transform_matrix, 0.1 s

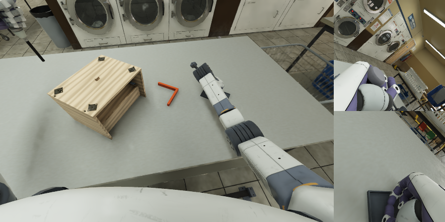R 705 -206 -1, 3 -6 -100, 53 -84 7, 0, tips 18 41 105, 19 54 107, 7 44 64, -10 42 57, -21 41 52. L 560 486 432, -13 -99 -1, -99 13 -5, 0, tips 35 -65 101, 21 -40 66, 6 -39 66, -9 -34 62, -22 -32 59. Base. Camera 123 7 585, 58 5 -81, 8 -100 0
right matrix: 0.846 0.533 0.032 0.705 0.534 -0.844 -0.058 -0.206 -0.003 0.066 -0.998 -0.001; gripper: 0.000; thumb: 0.018 0.041 0.105; index: 0.019 0.054 0.107; middle: 0.007 0.044 0.064; ring: -0.010 0.042 0.057; little: -0.021 0.041 0.052
left matrix: -0.052 -0.991 -0.126 0.560 -0.002 0.126 -0.992 0.486 0.999 -0.052 -0.008 0.432; gripper: 0.000; thumb: 0.035 -0.065 0.101; index: 0.021 -0.040 0.066; middle: 0.006 -0.039 0.066; ring: -0.009 -0.034 0.062; little: -0.022 -0.032 0.059
base: 0.000 0.000 0.000

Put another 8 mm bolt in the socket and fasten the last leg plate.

right matrix: 0.846 0.532 0.033 0.705 0.533 -0.844 -0.058 -0.207 -0.003 0.066 -0.998 0.007; thumb: 0.019 0.043 0.104; index: 0.020 0.051 0.106
left matrix: -0.054 -0.991 -0.126 0.559 -0.007 0.126 -0.992 0.485 0.999 -0.052 -0.014 0.433; thumb: 0.034 -0.067 0.100; index: 0.021 -0.047 0.057; middle: 0.006 -0.046 0.057; ring: -0.010 -0.043 0.054; little: -0.022 -0.040 0.050
